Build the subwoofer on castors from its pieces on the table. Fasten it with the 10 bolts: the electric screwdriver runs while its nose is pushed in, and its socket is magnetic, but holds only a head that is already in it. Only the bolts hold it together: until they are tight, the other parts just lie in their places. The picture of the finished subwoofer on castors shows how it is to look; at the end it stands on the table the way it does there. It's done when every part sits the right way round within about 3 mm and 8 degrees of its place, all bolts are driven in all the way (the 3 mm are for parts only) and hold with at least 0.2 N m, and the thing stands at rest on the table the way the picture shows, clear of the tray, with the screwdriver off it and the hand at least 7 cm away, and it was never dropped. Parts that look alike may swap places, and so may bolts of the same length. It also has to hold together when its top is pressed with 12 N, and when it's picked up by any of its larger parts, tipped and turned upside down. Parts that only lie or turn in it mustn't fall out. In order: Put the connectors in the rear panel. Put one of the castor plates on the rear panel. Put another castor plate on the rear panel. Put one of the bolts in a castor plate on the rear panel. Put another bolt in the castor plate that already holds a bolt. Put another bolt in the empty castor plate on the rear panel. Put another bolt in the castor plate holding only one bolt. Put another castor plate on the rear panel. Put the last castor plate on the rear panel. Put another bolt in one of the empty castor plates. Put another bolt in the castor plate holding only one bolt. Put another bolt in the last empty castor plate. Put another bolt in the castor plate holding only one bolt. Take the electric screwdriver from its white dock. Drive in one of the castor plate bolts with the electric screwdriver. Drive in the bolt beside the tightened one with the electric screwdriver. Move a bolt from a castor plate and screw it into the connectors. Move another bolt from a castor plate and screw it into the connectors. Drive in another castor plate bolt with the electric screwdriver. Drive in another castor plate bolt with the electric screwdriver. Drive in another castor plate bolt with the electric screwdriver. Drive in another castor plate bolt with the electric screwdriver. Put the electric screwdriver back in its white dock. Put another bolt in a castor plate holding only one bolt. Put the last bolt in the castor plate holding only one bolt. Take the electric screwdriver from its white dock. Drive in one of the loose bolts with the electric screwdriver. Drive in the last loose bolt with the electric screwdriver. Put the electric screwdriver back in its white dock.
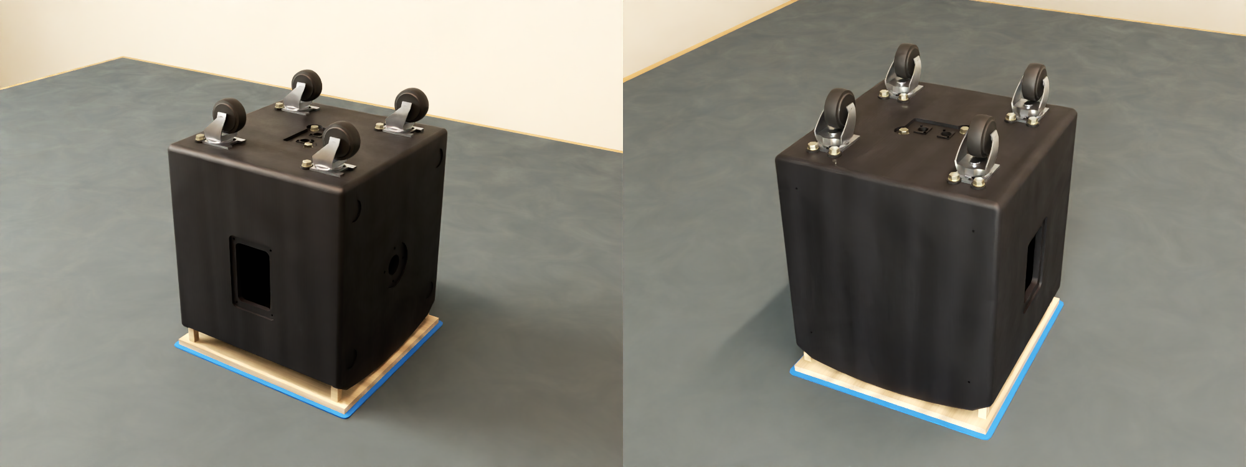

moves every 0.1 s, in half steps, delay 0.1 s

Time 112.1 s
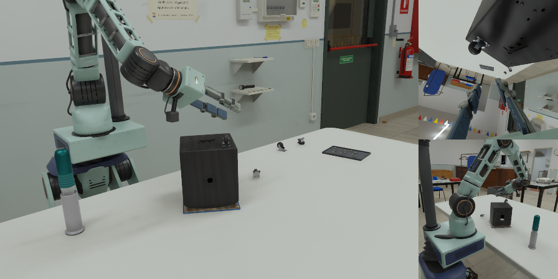C517 R514548491571550550430547554041e419461510

R515508521478470501500
R515508523476470501500
R517508521476470501500
R517510521476470503500
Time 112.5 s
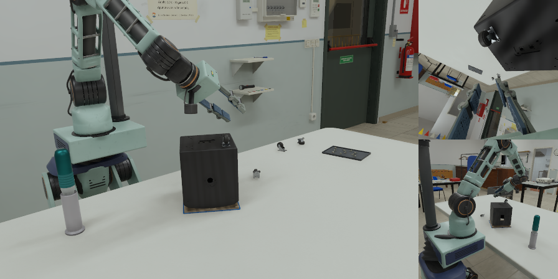C517 R517550496558560555419552528041e424462510

R515512521478470503500
R515512521478472501500
R515512519478472501500
R515512519476470503500
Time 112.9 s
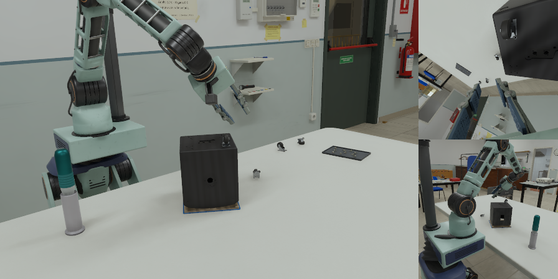C517 R521553500544570556416554499041e429464511

R515514519476470503500
R515514521478470501500
R513516521478470501500
R513516519476470503500
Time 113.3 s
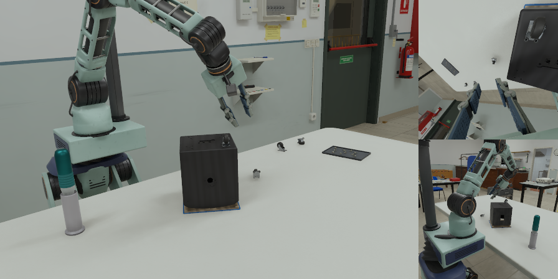C517 R524556505531580551418550471041e435465514

R515516519476470503500
R515518521476470501500
R513518521478472501500
R511518523478472503500
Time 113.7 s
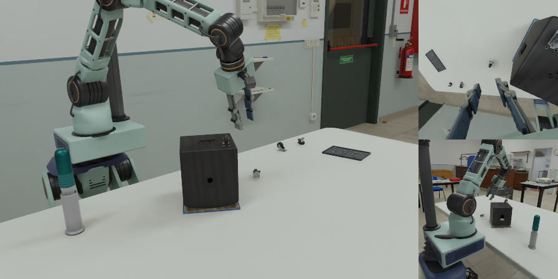C517 R527560509518589542427541445041e441466517

R511520523476470503500
R513522523476470501500
R515522523478470501500
R515526523478470503500
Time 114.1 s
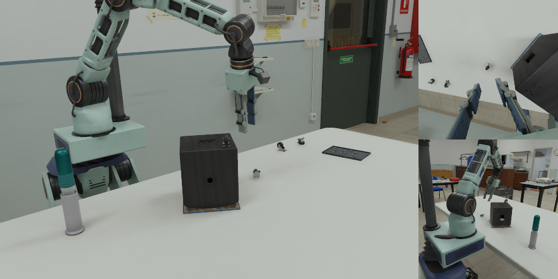C517 R530565514508596527444527422041e447467524

R515528523476470503500
R515528525476470501500
R516528529478472501500
R515528527482476501500
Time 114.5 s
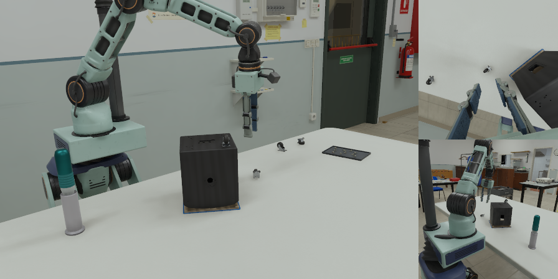C517 R533570519502599513461513409041e451468528

R513526523484480501500
R507514512490488501500
hold
R500500500
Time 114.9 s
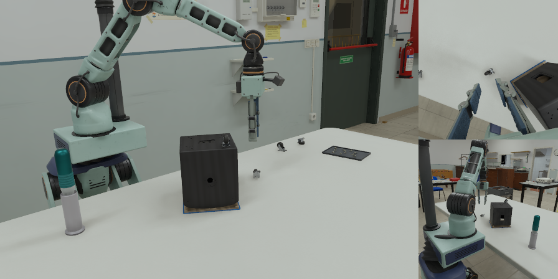C517 R536575523500600502475502403041e455470533

hold
hold
hold
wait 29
R500500500500502500493
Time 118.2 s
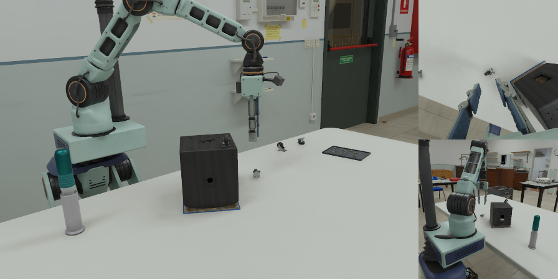C517 R536575523500600502475502403041e455469533

R498500500496512502500
R496500502490524503500
R496500504486532503500
R496502504486534503500
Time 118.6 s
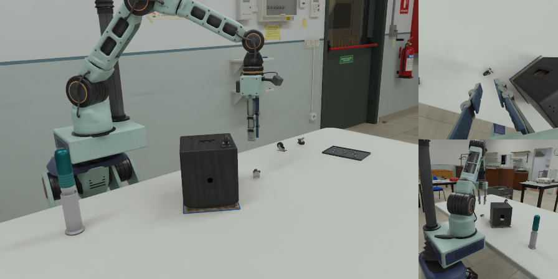C517 R535575524499600496460496408034e456469537

R496504504486534503500
R498506504486532501500
R498506504486532499500
R498506502486532497500
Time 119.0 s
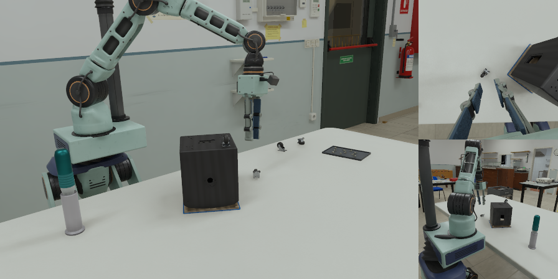C517 R534576524496599486439487422033e458470543

R498508502484532497500
R500510502484532495500
R502512504484532493500
R500512504486532493500
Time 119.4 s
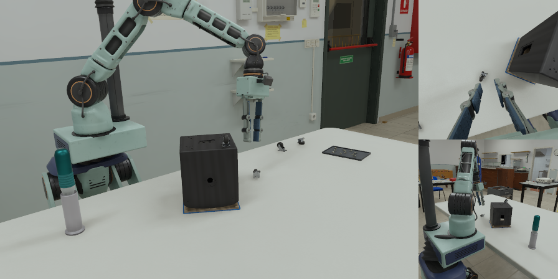C517 R534578525495597476421482442033e459471549

R500514504486530491500
R502516502483530489500
R502516504483530489500
R504516506483528487500
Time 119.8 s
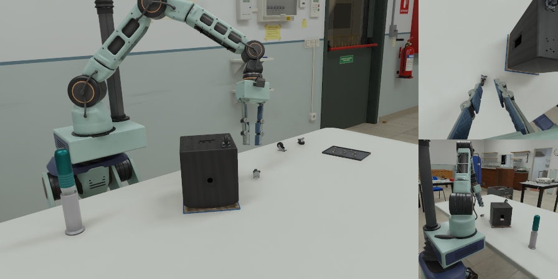C517 R534581525496594466408483464033e461472556

R504522506485528485500
R504526506485528485500
R506528506485528483500
R506532506485528483500
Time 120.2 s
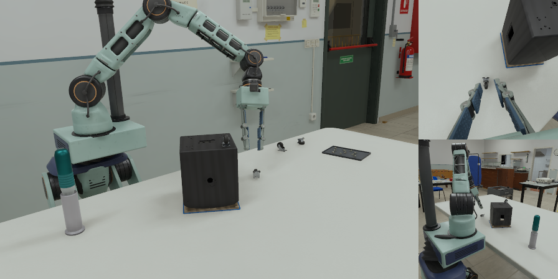C517 R535586527498590456401491486033e464475564

R506534504487524483500
R504538500489520485500
R502534498491512488500
R500532496
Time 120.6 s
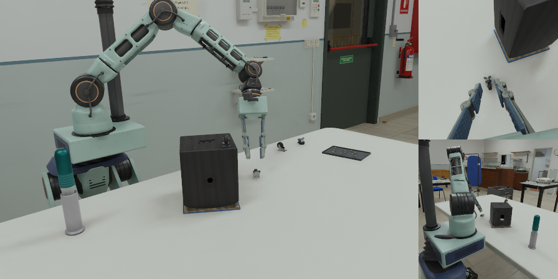C517 R536593527501586449400501500034e466479569

R500520496500500500500
hold
hold
hold
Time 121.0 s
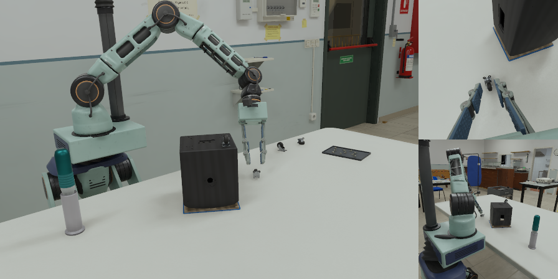C517 R536597526501586449400502501034e468482570

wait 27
R500504498
R500508498
R500512496
R500512496
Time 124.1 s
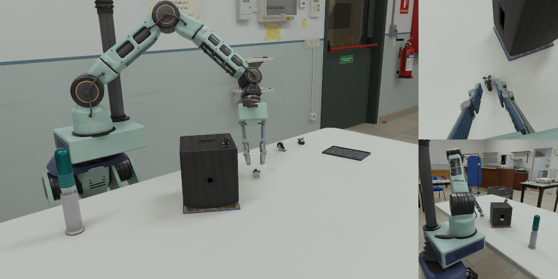C517 R536597526501586449400502501034e468482570

R500512496
R500510496
R500510496
R500510496
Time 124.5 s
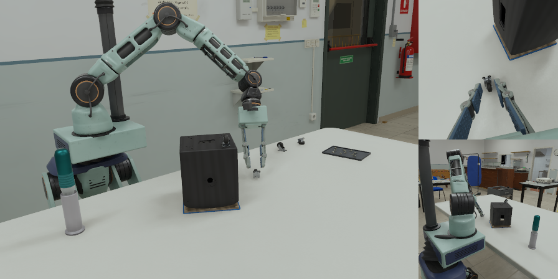C517 R536600525501586449400502501033e470484570

R500512498
R500512498
R500510498
R500510496
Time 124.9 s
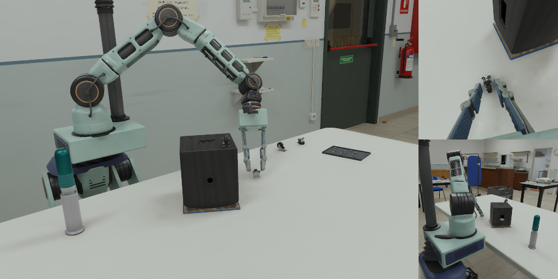C517 R536603525501586449400502501033e471485570

R500510498
R500510498
R500508500
R500508500
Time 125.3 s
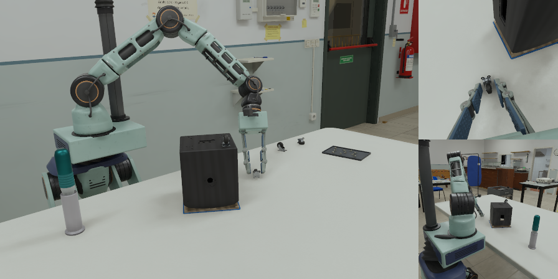C517 R536605524501586449400502501033e471486570

hold
R500502500
R500502502
R500504502
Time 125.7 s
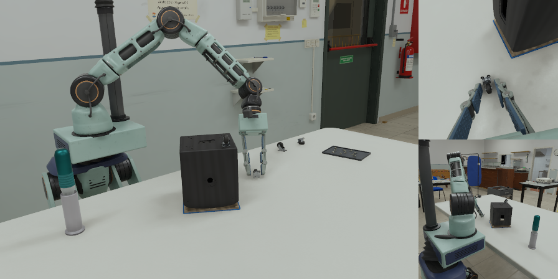C517 R536606524501586449400502501033e472486570

R500504500
R500504500
R500500500
hold
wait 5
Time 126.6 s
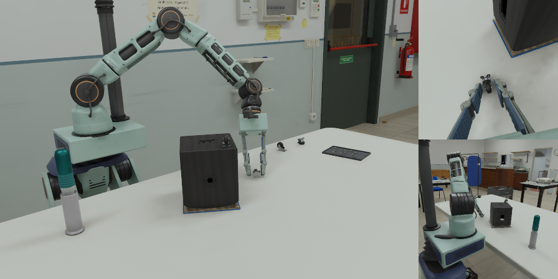C517 R536606525501586449400502501034e472487571

hold
R500500500500500500467
hold
hold
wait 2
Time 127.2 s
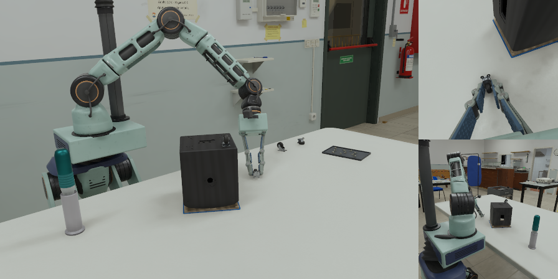C517 R536606525501586449400502501019e472487571

hold
hold
hold
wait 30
R500490498
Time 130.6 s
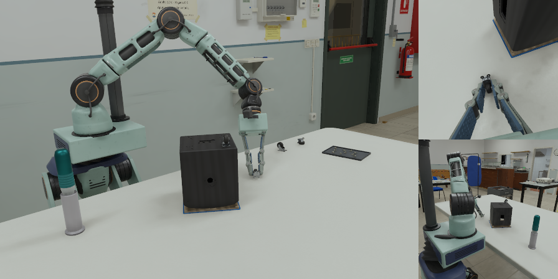C517 R536606525501586449400502501019e472487571

R500474496
R498456492500492504500
R495446484501480512500
R495446478501472518500
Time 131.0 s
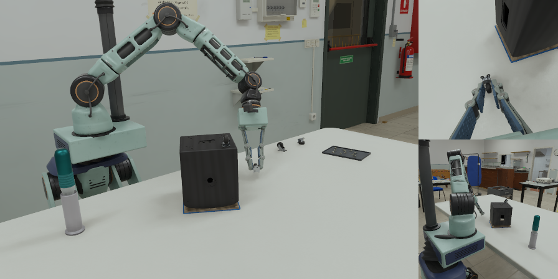C517 R536599523502586449400500496019e470483569

R493450474501470520500
R491454474499468520500
R493456476501468520500
R495458478501468520500
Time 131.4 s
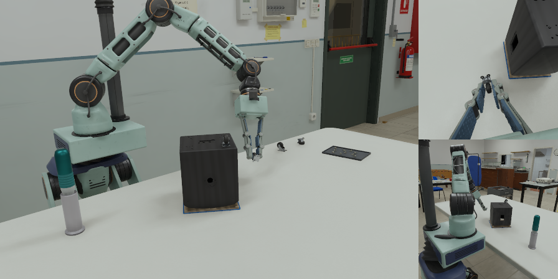C517 R534587517501586450406484470019e464475562

R495460476499468520500
R493464478499466520500
R493464476501468520500
R495466478501468520500
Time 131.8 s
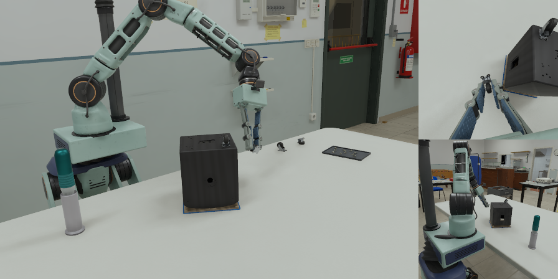C517 R533580513501586450418472451019e461472559

R495466480499468518500
R493470480499468518500
R493468478499468520500
R495470478499468520500
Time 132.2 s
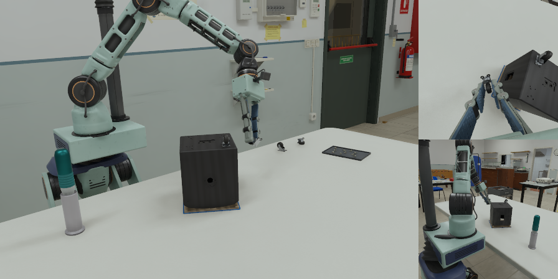C517 R532573508500586450437461433019e457468555

R495470480499468520500
R493472480499468518500
R493474480499468518500
R491474480499468520500
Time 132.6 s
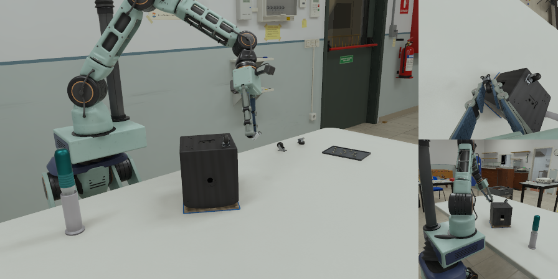C517 R531565503501586449465452419019e453465551

R491474480499468520500
R489474481499468518500
R487474481499468518500
R487476481499468520500
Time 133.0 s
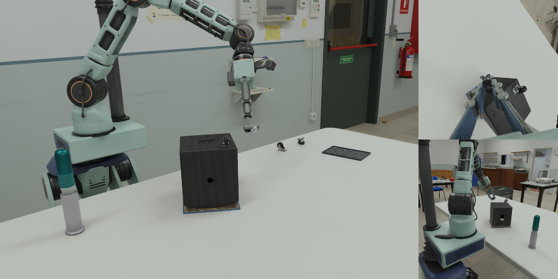C517 R529560499501586449490449415019e450463549

R489476481497468520500
R487478479497468520500
R485478479497468520500
R483478479497468520500
